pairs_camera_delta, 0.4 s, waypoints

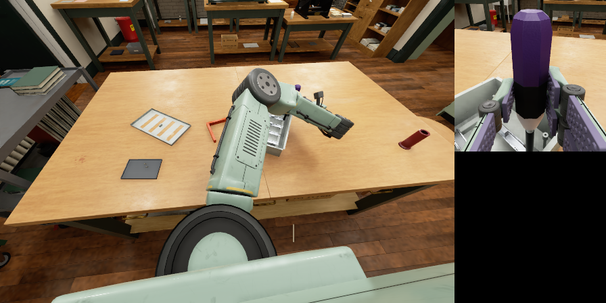R 310 -241 712, -34 -62 70, 94 -27 21, 30. Base. Head -8 54. Camera 1334, 0 -59 -81

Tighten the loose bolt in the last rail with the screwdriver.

position x=+1 y=+2 z=+3 rotation rx=-0.3 ry=+0.3 rz=-0.1 grip=-30 | base forward=+0 left=+0 turn_left=+0.0 | head pan=+0.2 tilt=-0.1
